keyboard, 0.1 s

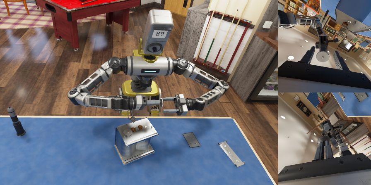R 168 664 737, 99 0 15, -7 87 49, 7. L 209 691 751, -99 0 -15, 15 29 -95, 62. Base. Camera 1759, 7 63 77, 99 -11 0

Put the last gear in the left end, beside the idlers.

R> x7 L> a3 r6 s3
